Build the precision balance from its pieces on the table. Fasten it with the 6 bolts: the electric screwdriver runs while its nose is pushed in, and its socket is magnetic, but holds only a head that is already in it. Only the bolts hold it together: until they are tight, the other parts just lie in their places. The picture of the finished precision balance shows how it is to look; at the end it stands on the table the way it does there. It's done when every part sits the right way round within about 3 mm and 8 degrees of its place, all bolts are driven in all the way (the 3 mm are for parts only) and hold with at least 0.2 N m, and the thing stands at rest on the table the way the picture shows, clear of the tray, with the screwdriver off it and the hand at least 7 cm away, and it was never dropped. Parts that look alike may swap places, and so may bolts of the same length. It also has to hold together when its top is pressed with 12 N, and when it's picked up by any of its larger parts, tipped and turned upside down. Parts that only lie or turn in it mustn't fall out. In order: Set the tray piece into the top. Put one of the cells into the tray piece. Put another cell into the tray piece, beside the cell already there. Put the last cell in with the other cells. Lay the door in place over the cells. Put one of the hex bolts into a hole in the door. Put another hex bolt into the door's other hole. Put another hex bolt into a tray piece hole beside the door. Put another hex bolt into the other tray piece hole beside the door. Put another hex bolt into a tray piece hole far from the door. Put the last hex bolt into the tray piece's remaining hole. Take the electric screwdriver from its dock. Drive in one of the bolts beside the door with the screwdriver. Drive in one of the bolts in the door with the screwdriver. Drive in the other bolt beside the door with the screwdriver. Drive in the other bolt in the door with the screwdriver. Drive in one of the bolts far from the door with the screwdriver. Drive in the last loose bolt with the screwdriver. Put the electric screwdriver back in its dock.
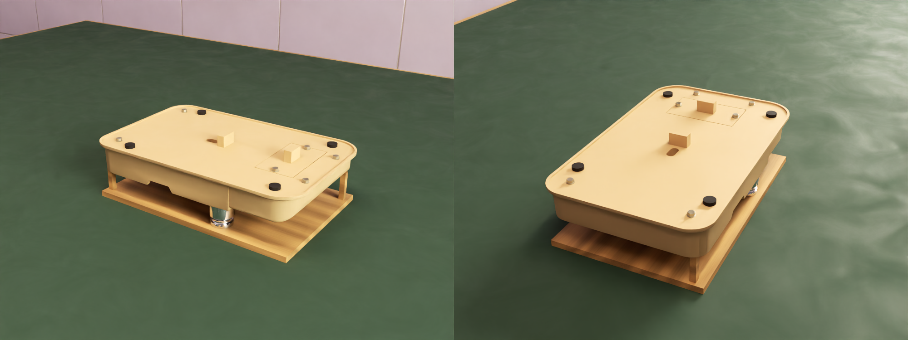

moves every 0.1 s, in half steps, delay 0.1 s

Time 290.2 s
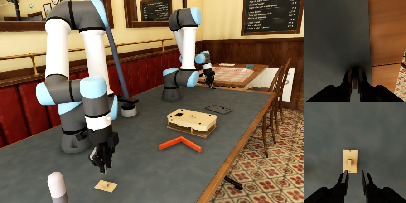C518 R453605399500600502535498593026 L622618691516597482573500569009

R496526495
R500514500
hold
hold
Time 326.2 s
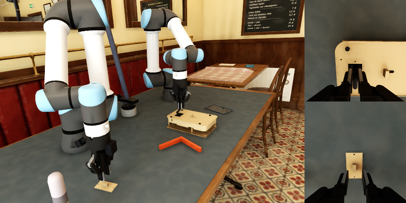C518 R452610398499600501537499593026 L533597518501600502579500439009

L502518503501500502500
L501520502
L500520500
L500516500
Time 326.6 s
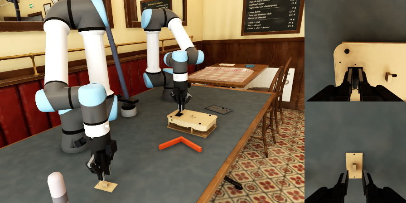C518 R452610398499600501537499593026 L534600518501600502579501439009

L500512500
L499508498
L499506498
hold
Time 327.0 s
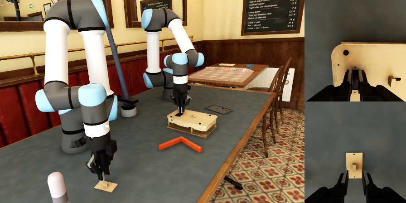C518 R452610398499600501537499593026 L534603518501600502579501439009

hold
hold
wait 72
L500500500500500500514
L500500500500500500506
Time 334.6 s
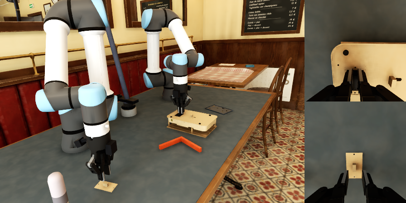C518 R452610398499600501537499593026 L534603518501600502579501439009

hold
hold
R500504500 L500498500
R499512498 L500490500
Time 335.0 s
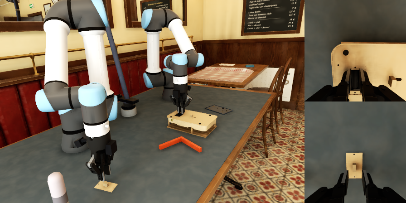C518 R452610398499600501537499593026 L534603518501600502579501439016

R500520497 L502478503
R500528497 L508464507500502500500
R499530498 L521456517
R498524501 L541456534500504500500
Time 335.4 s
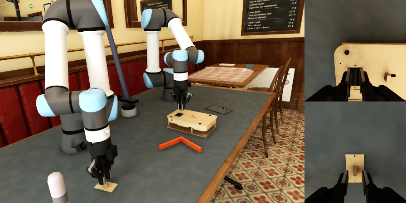C518 R452615397499600502537499593026 L535597519501600502579501439015

R498516501 L554460550500504500500
R500510500 L561460559500506500500
R500504500498500501473 L562460561500506500500
L564460557500506500500
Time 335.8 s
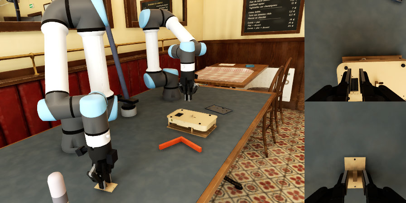C518 R452618397499600501537499593026 L547588530501600501576500436015

R500500500 L565460558503506500500
L564460559503506500500
L565458561502506499500
L565460558502506499500
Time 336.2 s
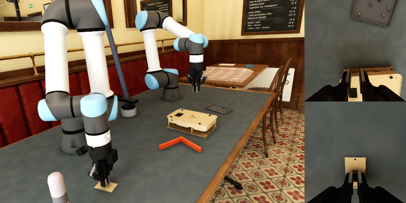C518 R452618397499600501537500593006 L560579543500600500574500432015

L567460557502506499500
L565462558
L565462558502504499500
L565462558503506500500
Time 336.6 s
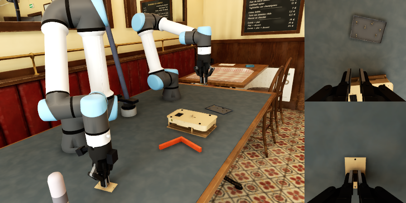C518 R452618397499600501537500593006 L575571556500600499571500430015

L567462557503506500500
L570462557502506499500
L567462557502506499500
L565462558503506500500
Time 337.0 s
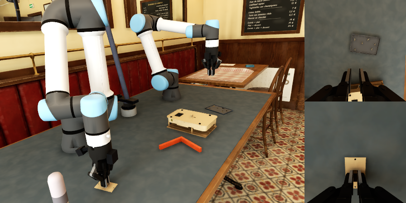C518 R452618397499600501537500593006 L589562569500600499568500426015

L556472550503506500500
L540498535
L523518520
L512524509
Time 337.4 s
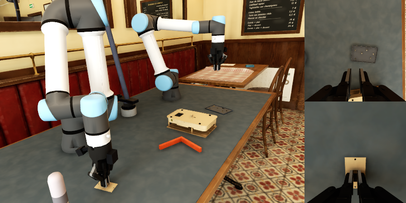C518 R452618397499600501537500593006 L599559578499600500565500424015

L504518502
hold
L500504500
hold
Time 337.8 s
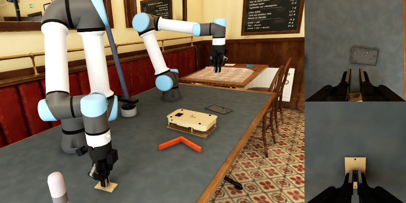C518 R452618397499600501537500593006 L600562579500600500565501424016

hold
hold
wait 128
R500494500
R501484502
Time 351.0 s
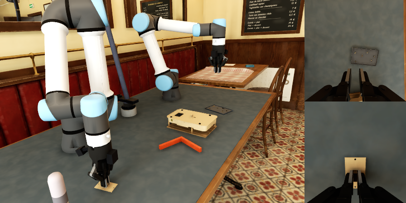C518 R452618398499600501537500593006 L600562579500600501565501424016

R506472508500498500500
R511464517500494500500
R524462537500488500500
R540466558502482499500
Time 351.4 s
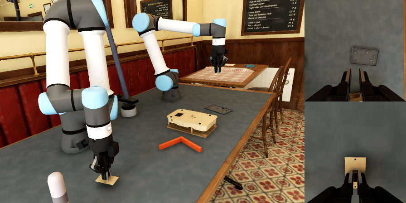C518 R454611400499600500534500594006 L600562579500600501565501424016

R548468569500478500500
R551470572502476499500
R550472575502476499500
R550472578502476499500
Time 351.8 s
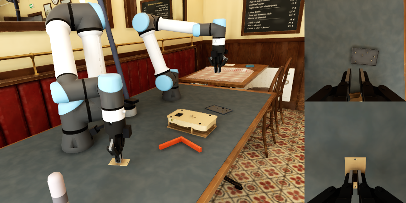C518 R464605415499600499517501598006 L600562578500600501565501424016

R550472578502476499500
R549472576503476500500
R550474575503476500500
R550476575502476499500
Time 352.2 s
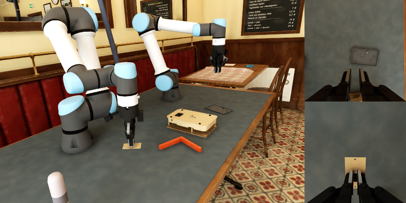C518 R475598432498600499499501600006 L600562579500600501565501424016

R553480578502476499500
R552482576502476499500
R551484579502476499500
R553486578502476499500
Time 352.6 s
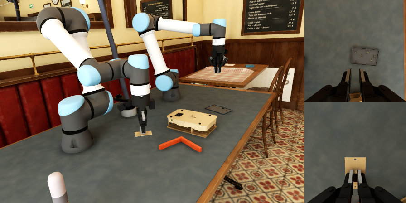C518 R486594449498600498481501598006 L600562579500600501565501424016

R553490578503476498500
R555494581503474498500
R555498581502474499500
R557504580502476499500
